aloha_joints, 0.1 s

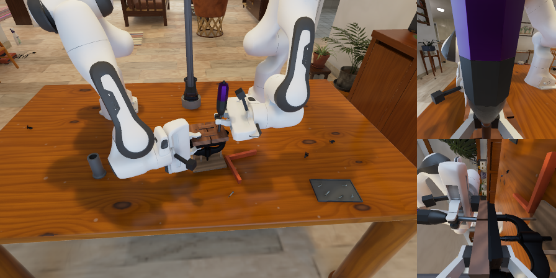R joints 3 40 19 118 79 81 -66, 469 17 134, -40 92 0, 1 0 -100, 33. L joints -8 13 19 149 101 82 21, 439 90 205, 4 -100 0, -100 -4 5, 10. Camera 1118 3 669, -78 6 -63, 7 100 1
[-0.143, 0.223, 0.326, 2.598, 1.754, 1.436, 0.362, 0.13, 0.046, 0.698, 0.333, 2.063, 1.386, 1.416, -1.145, 0.42]

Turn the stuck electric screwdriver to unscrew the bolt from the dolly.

[-0.133, 0.156, 0.350, 2.689, 1.950, 1.397, 0.318, 0.01, 0.044, 0.699, 0.332, 2.062, 1.386, 1.421, -1.136, 0.00]
